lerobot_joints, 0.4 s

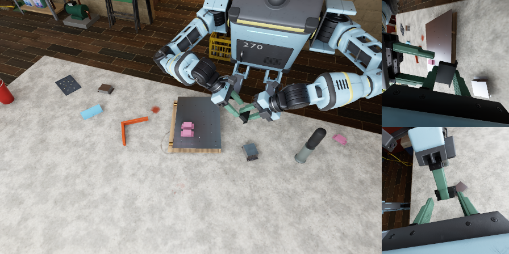R joints 92 33 -54 105 92 -74 -27, 501 -31 197, 0 71 -70, 100 0 0, 59. L joints 126 35 -102 104 -63 40 55, 500 3 171, 0 -71 -71, 0 71 -71, 37. Torso joints 371. Base. Camera 1098 9 857, -55 -23 -81, -34 94 -3
{"right_j1.pos": 92.3, "right_j2.pos": 32.9, "right_j3.pos": -53.5, "right_j4.pos": 105.4, "right_j5.pos": 92.5, "right_j6.pos": -74.5, "right_j7.pos": -27.1, "right_grip.pos": 53, "left_j1.pos": 125.9, "left_j2.pos": 35.3, "left_j3.pos": -102.2, "left_j4.pos": 104.0, "left_j5.pos": -62.8, "left_j6.pos": 40.3, "left_j7.pos": 54.8, "left_grip.pos": 33, "t1.pos": 371.3, "forward.pos": 0.0, "left.pos": 0.0, "turn_left.pos": 0.0}

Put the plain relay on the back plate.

{"right_j1.pos": 91.7, "right_j2.pos": 31.3, "right_j3.pos": -54.9, "right_j4.pos": 104.8, "right_j5.pos": 90.2, "right_j6.pos": -73.5, "right_j7.pos": -26.8, "right_grip.pos": 53, "left_j1.pos": 125.9, "left_j2.pos": 35.3, "left_j3.pos": -102.2, "left_j4.pos": 104.0, "left_j5.pos": -62.8, "left_j6.pos": 40.3, "left_j7.pos": 54.8, "left_grip.pos": 24, "t1.pos": 371.3, "forward.pos": 0.0, "left.pos": -0.2, "turn_left.pos": 0.0}
